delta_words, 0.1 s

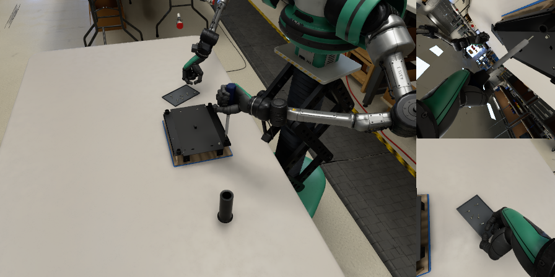R -57 762 1161, 16 93 -34, -87 30 39, 0, tips 18 37 107, 19 57 108, 6 43 74, -10 40 66, -21 39 60. L 10 589 792, -100 7 -3, 3 -12 -99, 0, tips 35 -64 103, 20 -38 67, 5 -37 67, -9 -33 63, -22 -31 60. Base. Camera 819, 0 68 73, 100 -1 0

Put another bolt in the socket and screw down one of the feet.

R right 16 down 22 away 27 tipaway 7 cw 7 tipleft 8t500499500i500500501m500500501r500500500l500500500 L right 4 down 11 near 5 tipaway 0t500499499i500493491m500491491r499490489l500490486
